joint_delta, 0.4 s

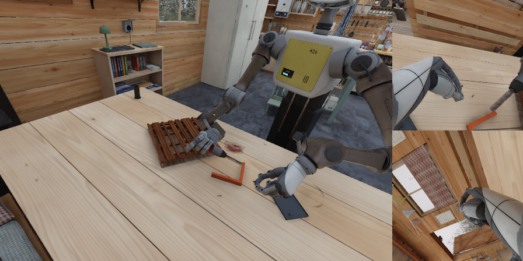R joints 43 -3 -13 54 160 -22 4, 797 127 271, 27 56 78, 89 16 -42, 0, tips 25 82 121, 25 85 103, 5 45 78, -12 38 71. L joints 21 53 -33 110 28 -50 103, 682 289 133, 31 -65 -70, -83 -54 13, 0, tips 19 -45 122, 20 -56 123, 7 -48 69, -11 -46 61. Torso joints 730. Base. Camera 1104 475 605, -50 -65 -57, -83 55 9

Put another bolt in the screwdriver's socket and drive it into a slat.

R500501498503501504502501t503515488i500494499m500501496r499503497 L485473496530458478518501t500497499i501505497m500500501r500500500 B500500500
